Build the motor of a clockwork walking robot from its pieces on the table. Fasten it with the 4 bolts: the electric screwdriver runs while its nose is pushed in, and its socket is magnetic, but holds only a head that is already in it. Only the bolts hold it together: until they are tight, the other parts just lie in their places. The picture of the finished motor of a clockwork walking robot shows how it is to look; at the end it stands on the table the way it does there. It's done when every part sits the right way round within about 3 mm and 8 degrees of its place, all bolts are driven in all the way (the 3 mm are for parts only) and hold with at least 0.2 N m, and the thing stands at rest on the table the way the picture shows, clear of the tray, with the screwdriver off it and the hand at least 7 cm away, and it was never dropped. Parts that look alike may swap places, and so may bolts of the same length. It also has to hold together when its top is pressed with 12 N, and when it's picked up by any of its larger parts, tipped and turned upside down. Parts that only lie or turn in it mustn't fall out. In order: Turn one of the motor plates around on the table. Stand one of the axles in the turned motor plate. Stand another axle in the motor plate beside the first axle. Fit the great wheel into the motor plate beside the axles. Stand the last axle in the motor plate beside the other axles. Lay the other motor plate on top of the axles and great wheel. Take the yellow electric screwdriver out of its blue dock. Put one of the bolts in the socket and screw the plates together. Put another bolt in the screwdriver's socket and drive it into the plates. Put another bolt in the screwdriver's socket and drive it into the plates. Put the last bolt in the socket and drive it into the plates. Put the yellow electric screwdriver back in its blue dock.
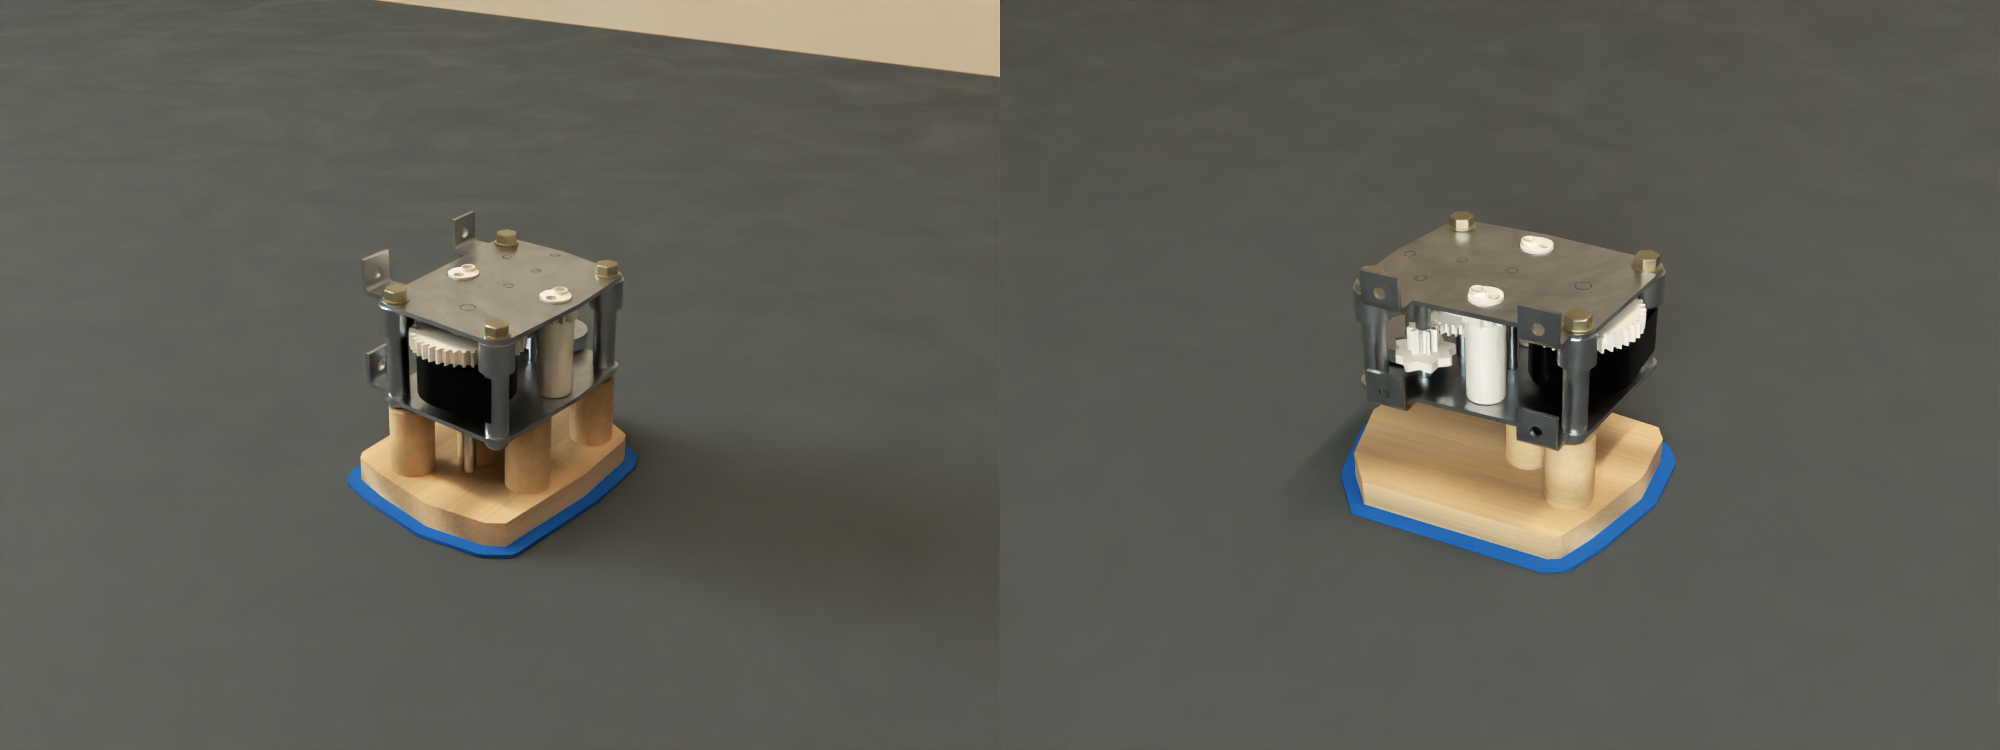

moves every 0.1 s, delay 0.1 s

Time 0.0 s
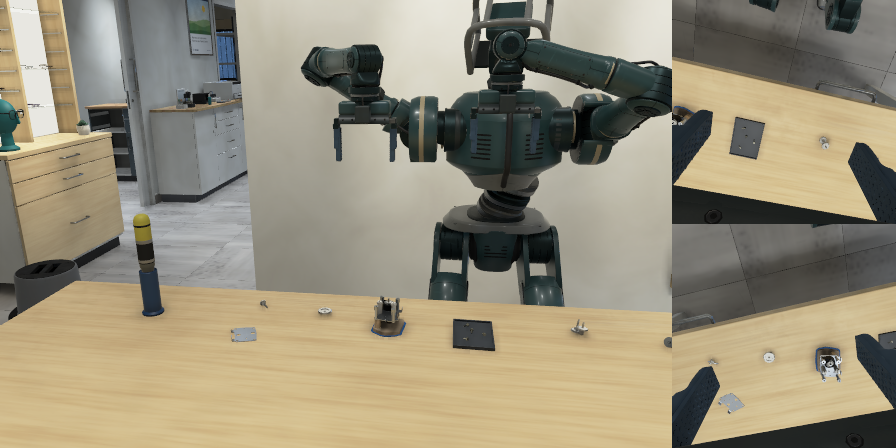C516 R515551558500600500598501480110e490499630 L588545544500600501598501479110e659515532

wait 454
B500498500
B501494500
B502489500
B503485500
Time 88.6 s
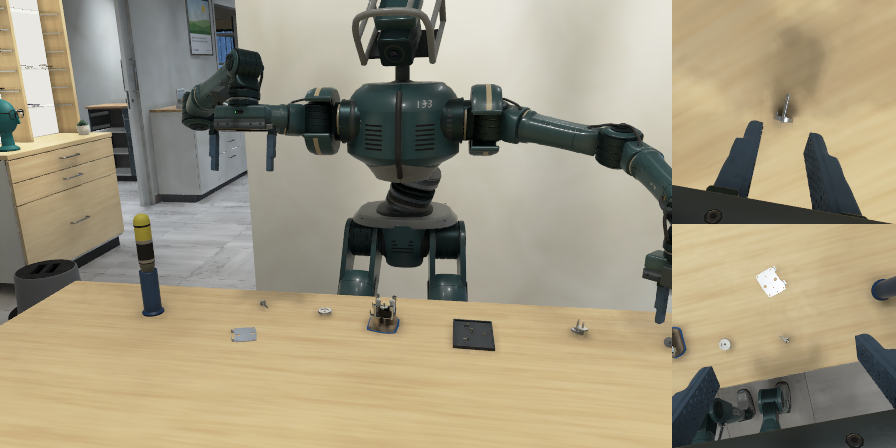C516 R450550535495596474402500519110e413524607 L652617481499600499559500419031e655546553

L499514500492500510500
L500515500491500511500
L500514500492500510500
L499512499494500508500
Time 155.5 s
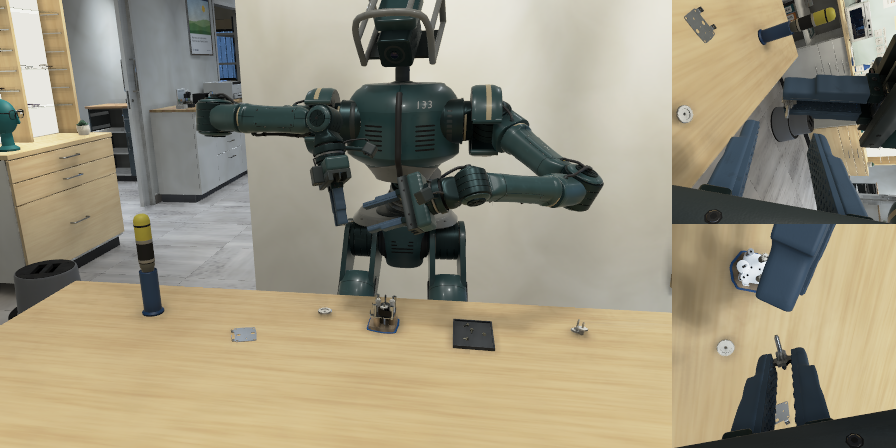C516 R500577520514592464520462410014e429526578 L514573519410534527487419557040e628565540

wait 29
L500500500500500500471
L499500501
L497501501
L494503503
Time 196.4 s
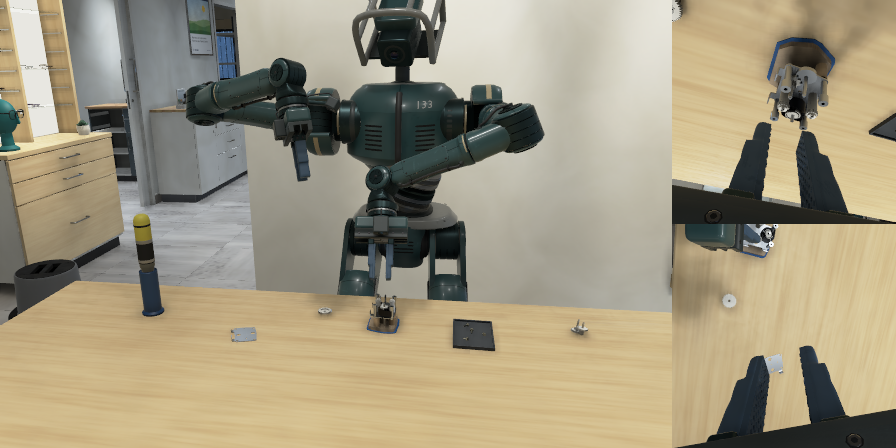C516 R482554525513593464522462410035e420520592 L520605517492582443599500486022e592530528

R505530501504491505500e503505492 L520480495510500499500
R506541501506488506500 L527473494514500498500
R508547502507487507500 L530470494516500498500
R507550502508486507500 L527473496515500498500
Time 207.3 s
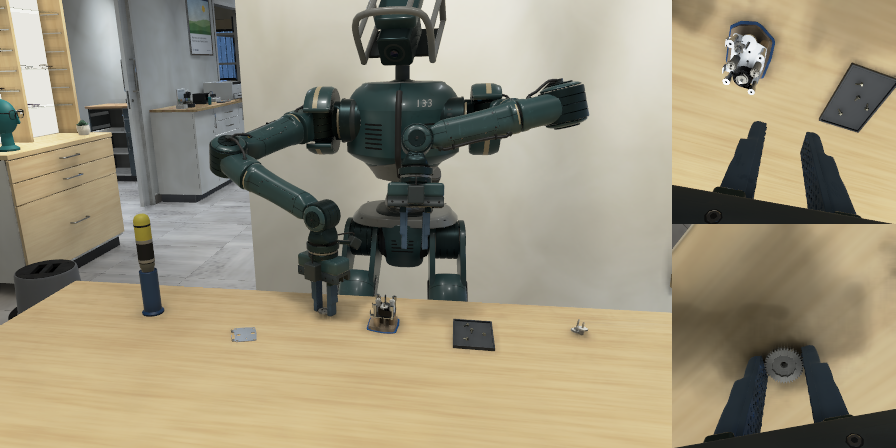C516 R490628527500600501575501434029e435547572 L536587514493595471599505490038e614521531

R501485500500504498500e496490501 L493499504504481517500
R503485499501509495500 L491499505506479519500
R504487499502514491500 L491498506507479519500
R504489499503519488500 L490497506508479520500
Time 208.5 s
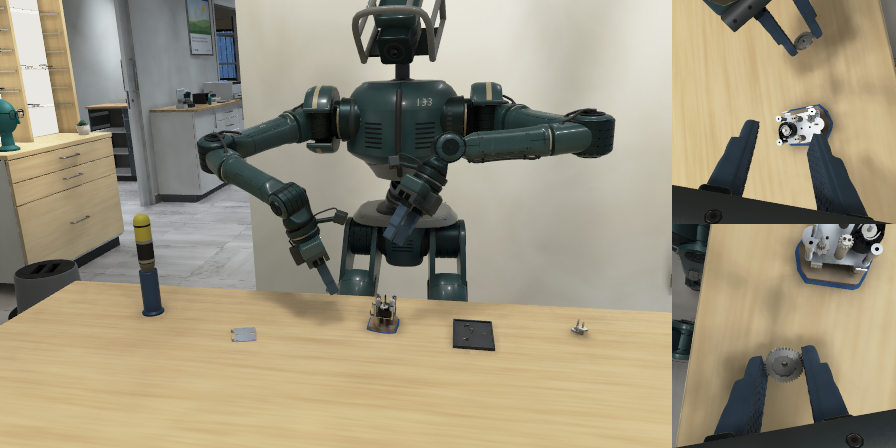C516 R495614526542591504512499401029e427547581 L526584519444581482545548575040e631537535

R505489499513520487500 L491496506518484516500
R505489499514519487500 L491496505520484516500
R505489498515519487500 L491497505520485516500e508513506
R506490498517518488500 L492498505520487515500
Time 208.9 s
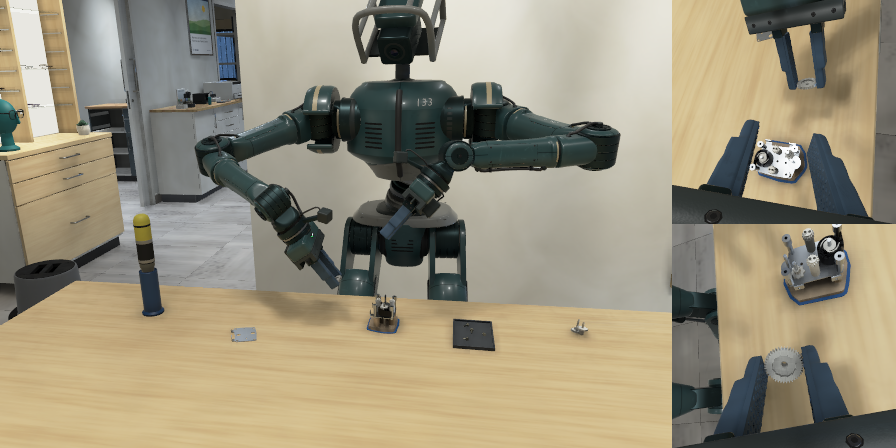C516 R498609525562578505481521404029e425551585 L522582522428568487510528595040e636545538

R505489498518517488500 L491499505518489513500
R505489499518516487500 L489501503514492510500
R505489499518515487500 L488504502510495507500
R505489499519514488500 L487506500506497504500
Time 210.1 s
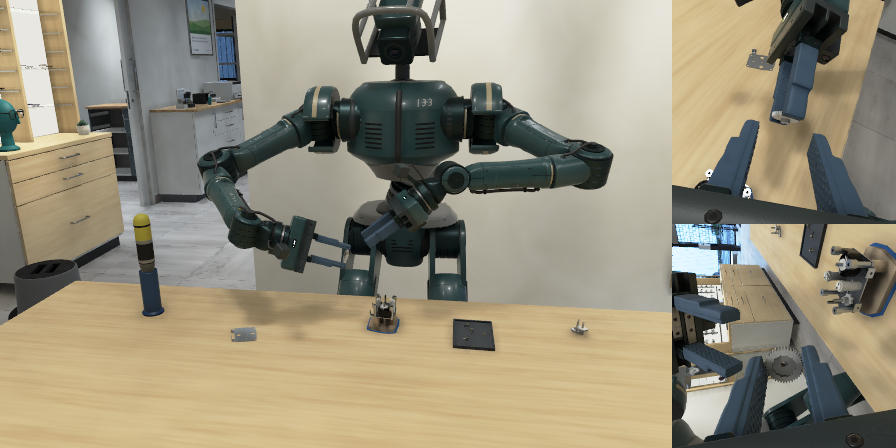C516 R504594524596529507474593476029e426559587 L513585523418557492491501600040e632553538

R502490498520504490500
R502493499514502492500
R501496500508501496500
hold
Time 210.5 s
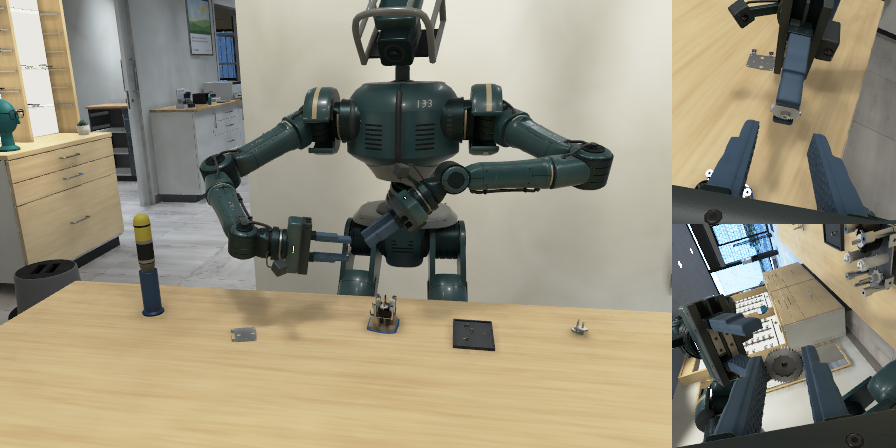C516 R505590523599512507488599505029e427561586 L513585523418557492491501600040e632553538

R500499500501500500500
hold
hold
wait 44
L499501500500500500477
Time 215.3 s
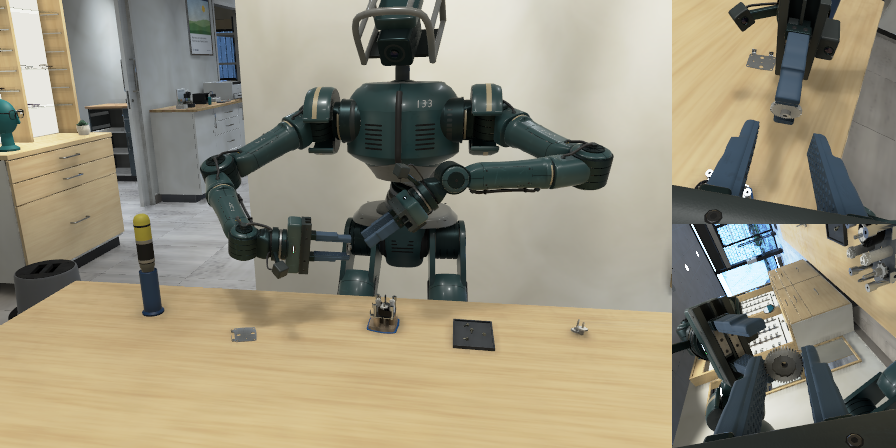C516 R505589523599511507489599508029e427561586 L513585523418557492491501600040e632553538

L497502500
L495504500500500501500
L492507499
L490509499499499501500
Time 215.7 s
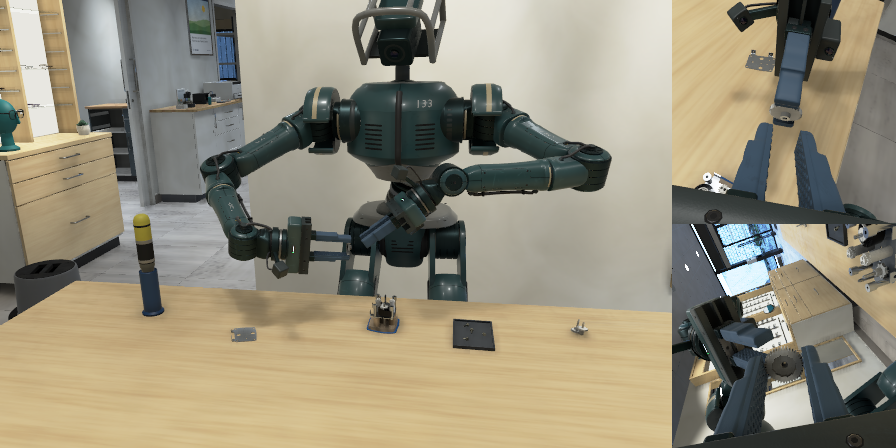C516 R505589523599511507489599508029e427561586 L511587523417556492491501600017e630555538

L489508499
L491507499e492503497
L493505498500500501500
L495502499
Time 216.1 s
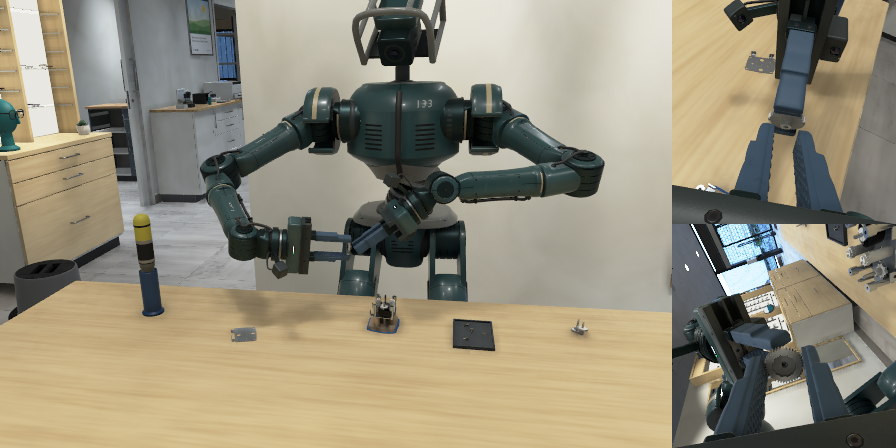C516 R505589523599511507489599508029e427562586 L507590522417555491491502600017e627557537

R500500500 L497502500
hold
hold
L500500500500500500483
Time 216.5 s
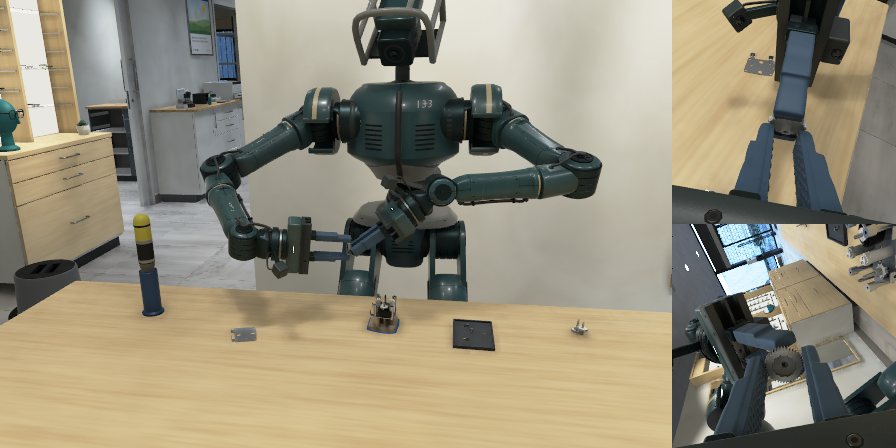C516 R505589523599511507489599508029e427561586 L506591522417555491491501600017e626557536

hold
hold
hold
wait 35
R500500500500500500514
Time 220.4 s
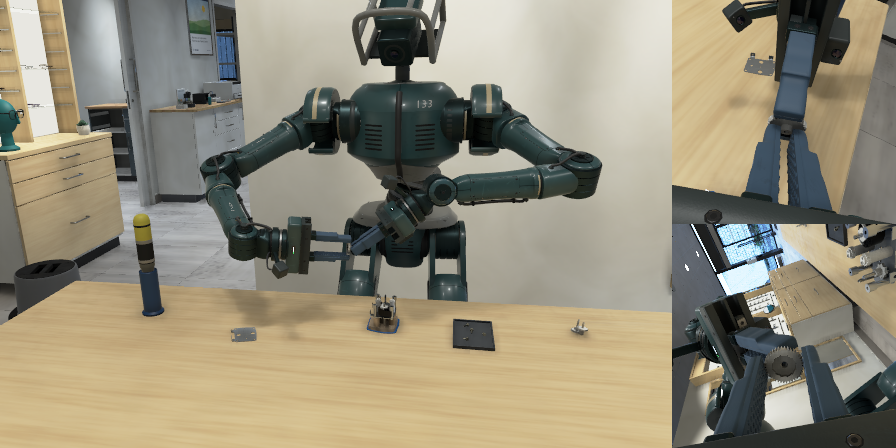C516 R505589523599511507489599508029e427562586 L506591522417555491490501600008e626557536

R500500500500500500512
hold
hold
hold
R498500500
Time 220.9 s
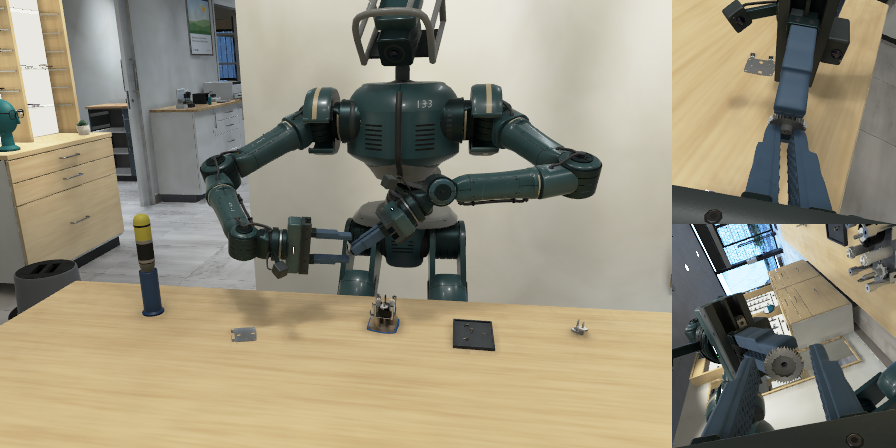C516 R505589523599511507489599508041e427562586 L506590522417555491491501600008e626557536

R496500500
R491499499
R487498499
R481498498
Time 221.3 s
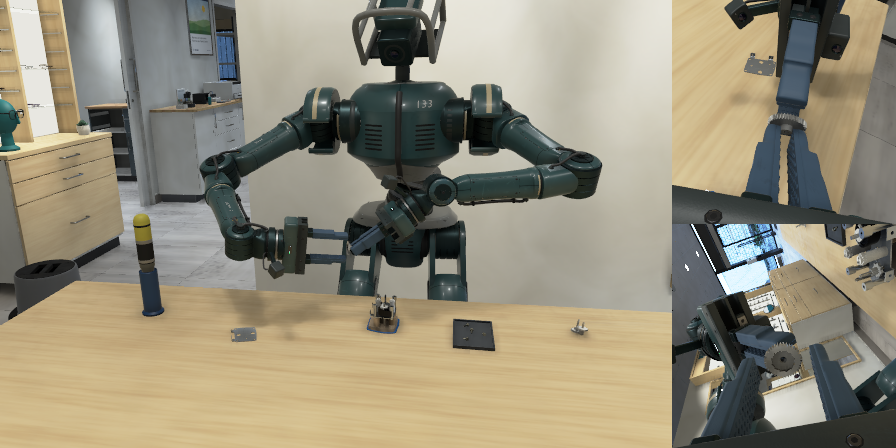C516 R501589523599511507489599508041e427561587 L506591522417555491491501600008e626557536

R477498498
R476497498 L501501499503498500500
R475497498 L501502498507496500500
R480497498 L503504497515492499500
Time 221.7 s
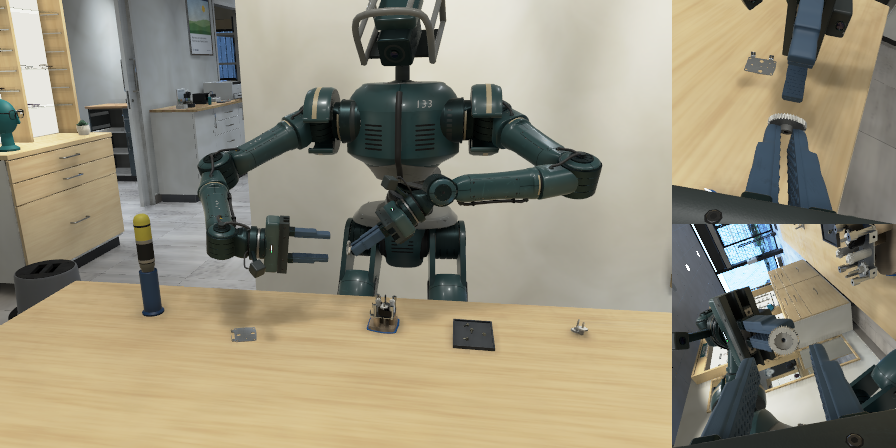C516 R493588522599511507489599508041e425560588 L506591522417555491489498599008e626557536

R486498498 L504505496522487499500
R494499499 L505505495527484499500
R498500500 L506506494529483499500e500502500
Re500498499 L506506494529483499500
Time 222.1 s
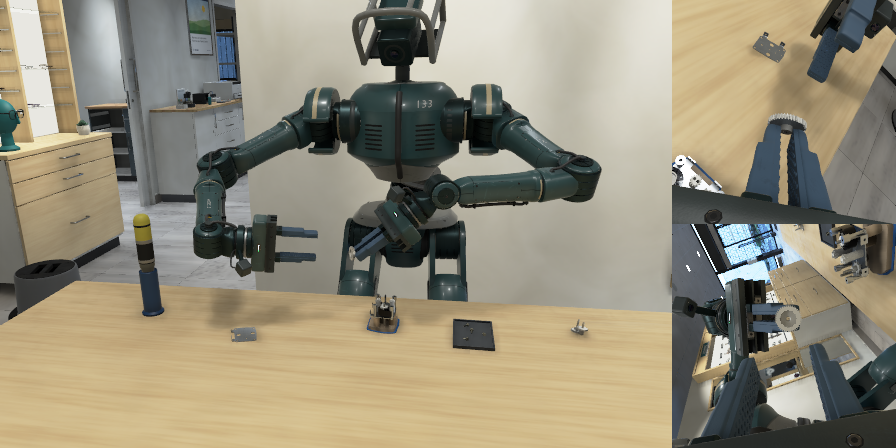C516 R487587522599511507489599508041e425559588 L508593520419559495470466589008e626559537

L506506494528482498500
L505506494528482497500
L505507494528482497500
L506506493528481497500
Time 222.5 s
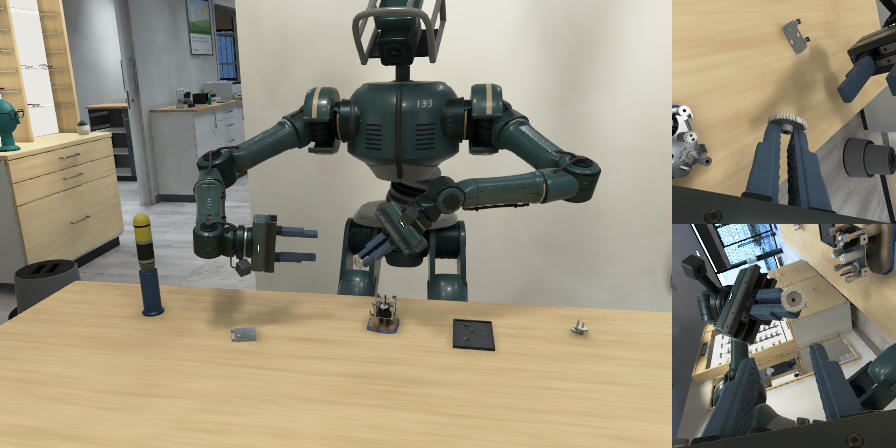C516 R487587522599511507489599508041e425559588 L511596517423563500446434552008e625560537

L506506494527480496500
L505506494527480495500
L505506494527480495500
L506505494527480495500
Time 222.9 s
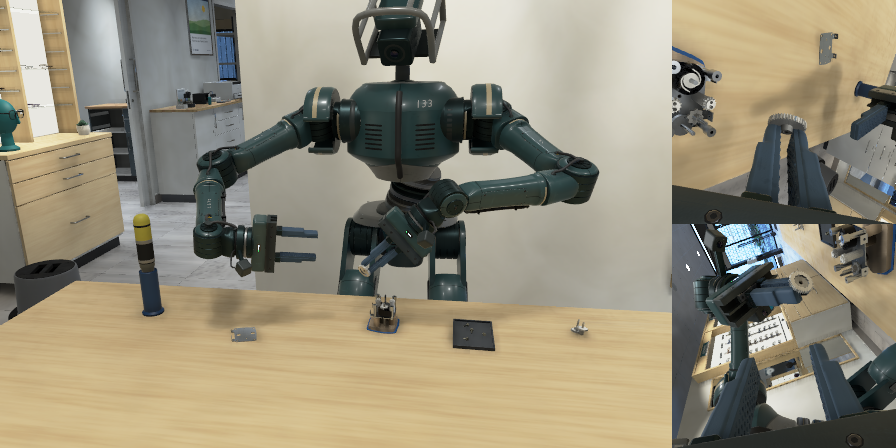C516 R487587522599511507489599508041e425559588 L514599514427568505432427504008e624560537

L506505494526480495500
L506506494526479494500
L506507494526479494500
L506506494525479493500
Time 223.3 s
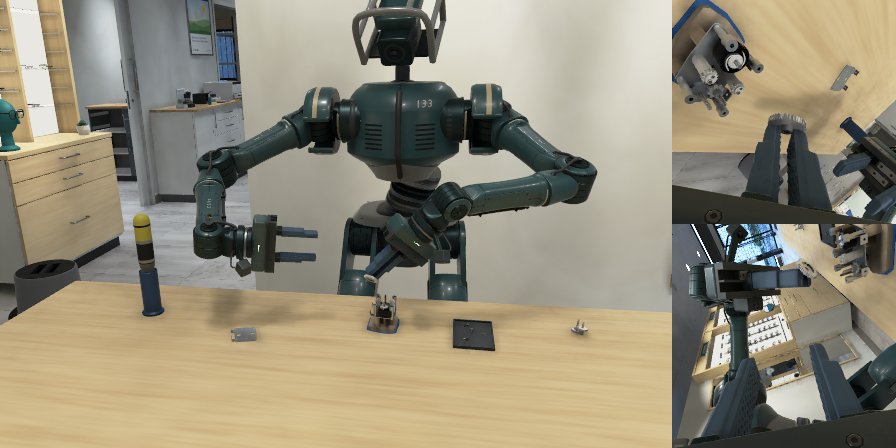C516 R487587522599511507489599508041e425559588 L516602512430571510433440456008e623560536

L505506494525478493500
L505506493525478493500
L506506493524478492500
L506506494522479492500
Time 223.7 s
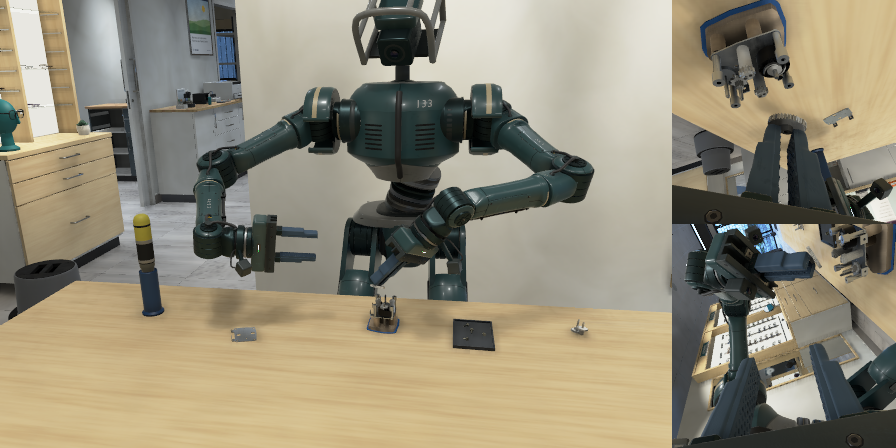C516 R487587522599511507489599508041e425559588 L519604509435574515448471420008e621559535

L505506495520481493500
L504507496516485494500
L503507497512489495500
L502507498507493497500
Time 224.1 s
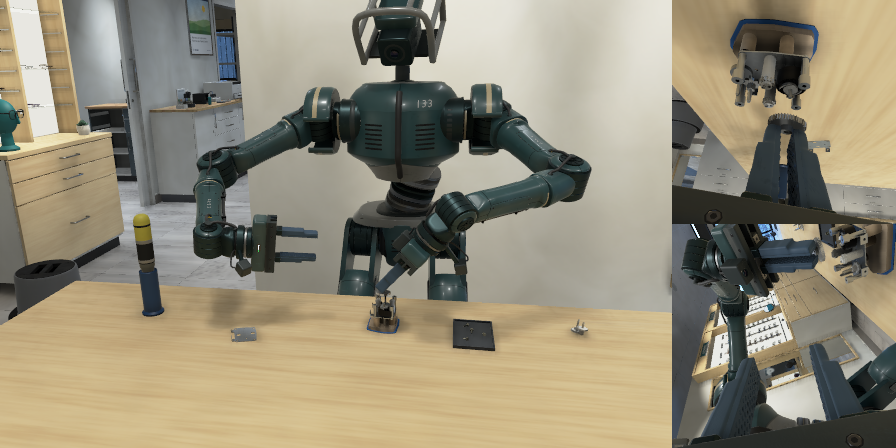C516 R487587522599511507489599508041e425559588 L520607508438576518466495406008e619558535

L501507499503497499500
L500506500
L499504500500500500500
hold
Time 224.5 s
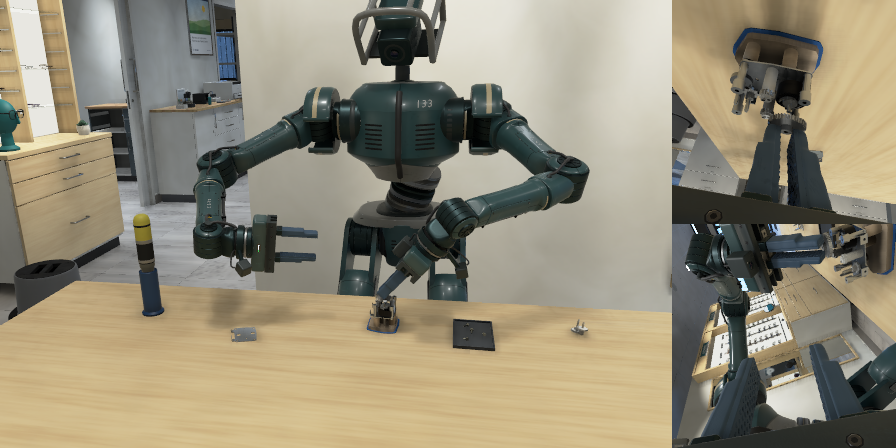C516 R487587522599511507489599508041e425559588 L521609508438576519470499405008e618559535

L500501500
hold
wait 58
L500501501
L500502501501500500500
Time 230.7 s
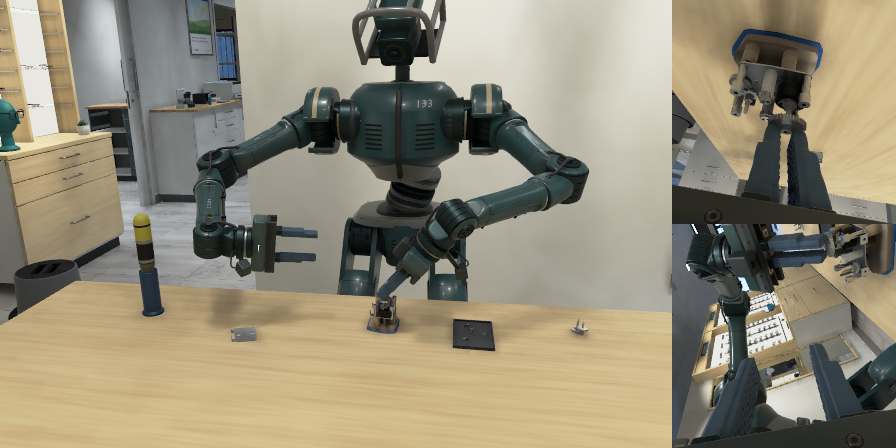C516 R487587522599511507489599508041e425559588 L521610508438576519470499405008e618559535

L500503500
L500503500
L500503500
L500502500
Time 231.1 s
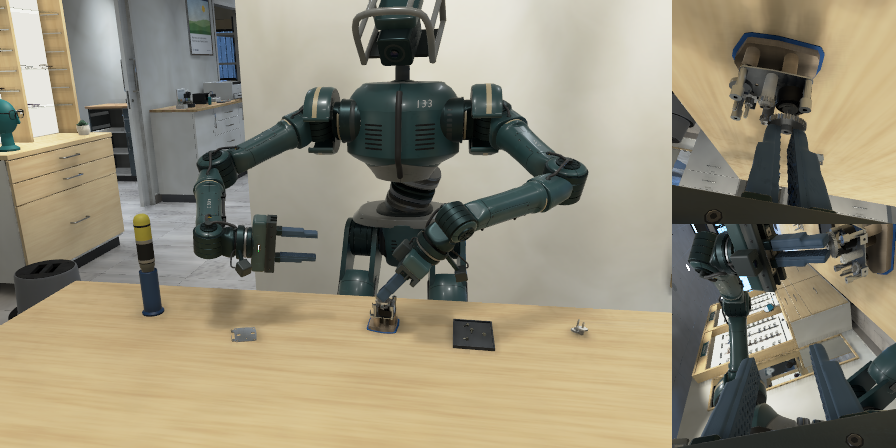C516 R487587522599511507489599508041e425559588 L521611508438576520470500405008e618560535

L500501500
hold
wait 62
L500501500
L500502499
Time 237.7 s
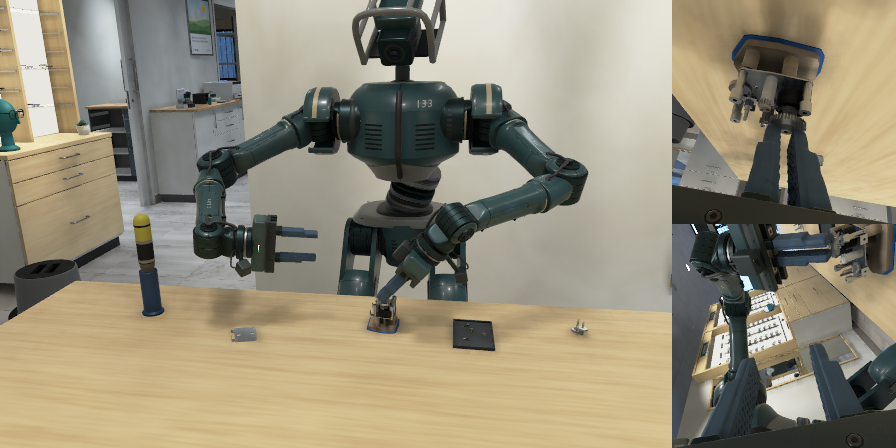C516 R487587522599511507489599508041e425559588 L521611508438576520470500405008e618560535

hold
L500501499
L500501500
L500502500
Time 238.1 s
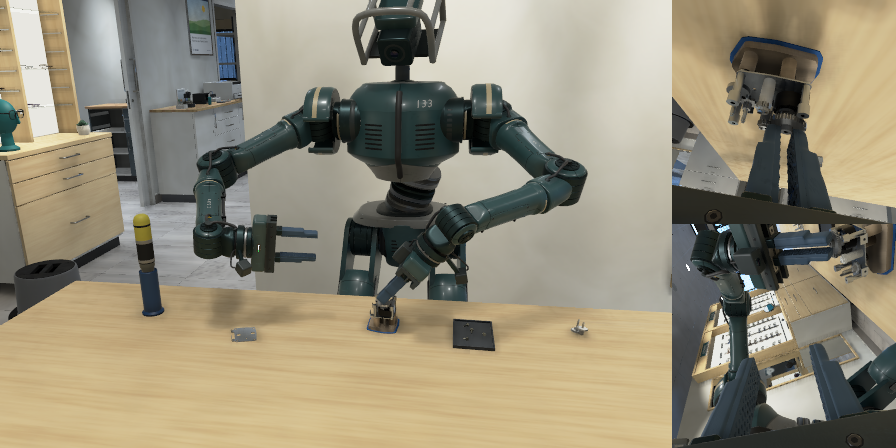C516 R487587522599511507489599508041e425559588 L521612508438576520470500405008e618561535

hold
L500501501
L500502501
L499502501
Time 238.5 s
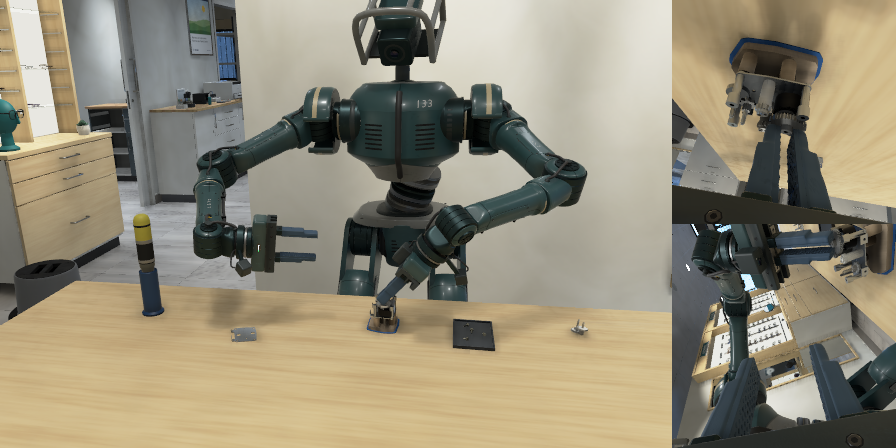C516 R487587522599511507489599508041e425559588 L521613508438576520470500405008e618561535

hold
L499501500
L500501500
L501502500
hold
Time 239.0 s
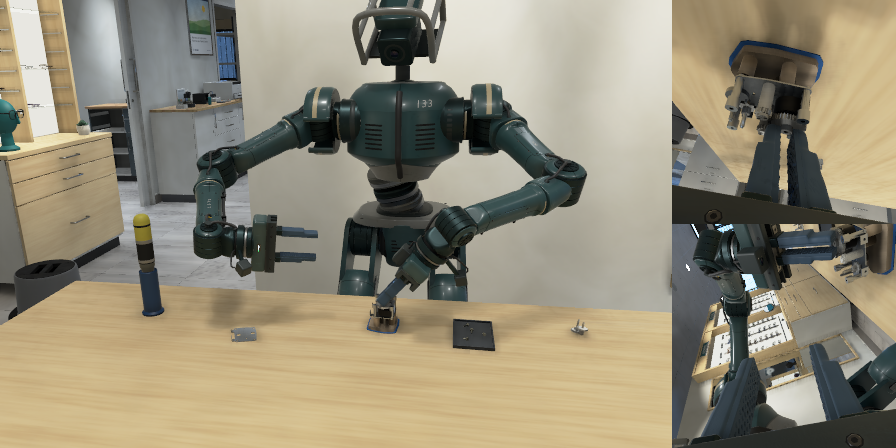C516 R488587522599511507489599508041e425559588 L521613508438576520470500405008e617561535

L501501501
L501501501
L501502500
L500502500
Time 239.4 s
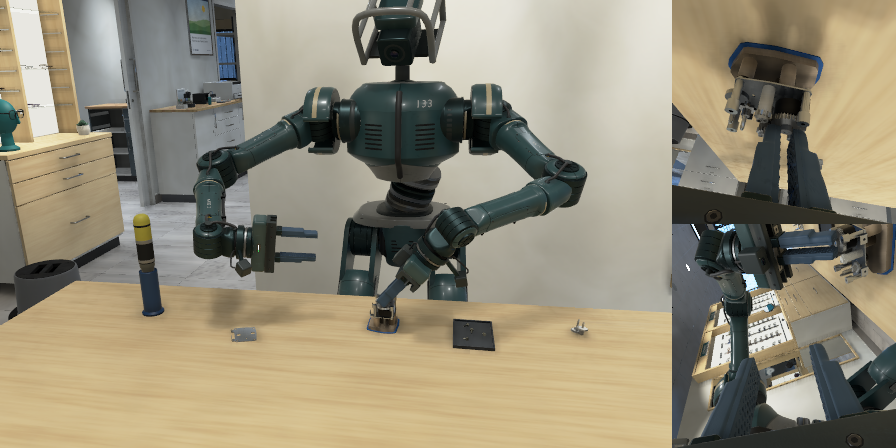C516 R487587522599511507489599508041e425559588 L521614508438576519470500405008e618561535

L500502500
L500501499500500499500
L500502499
hold
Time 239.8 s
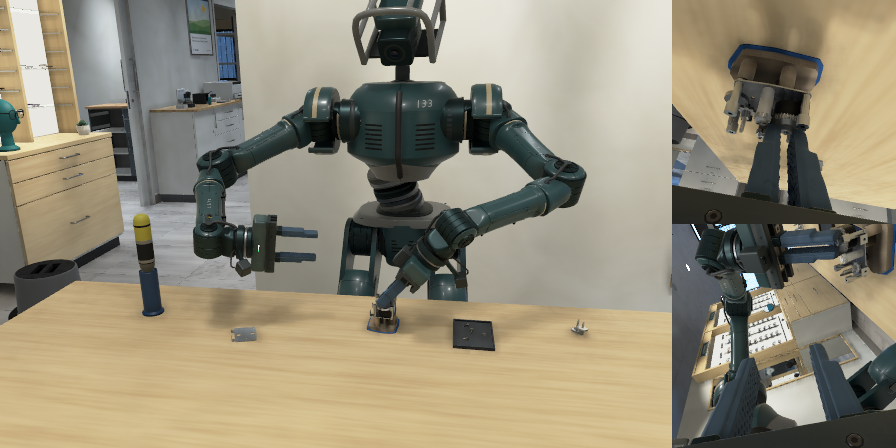C516 R487587522599511507489599508041e425559588 L521614508439576520470500405008e617561535

hold
L500502500
hold
L500501501
hold
hold
hold
L500501500
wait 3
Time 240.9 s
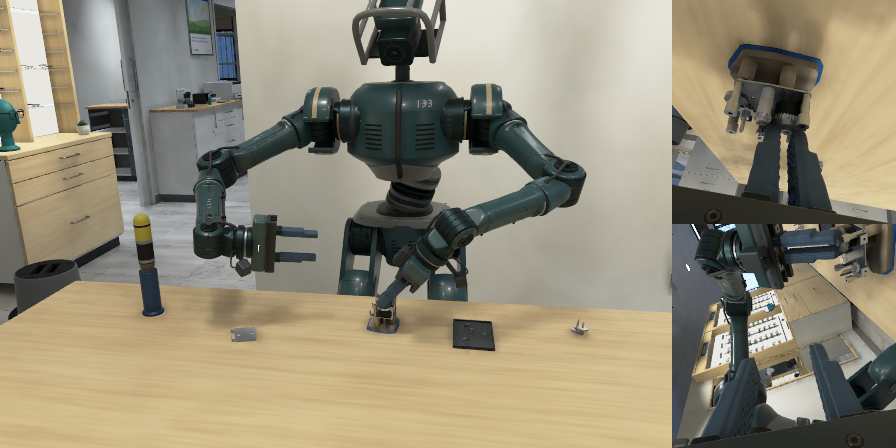C516 R487587522599511507489599508041e425559588 L521614508439576520470500405008e617561535

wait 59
L500501500500500500514
L500501500500500500504
hold
hold
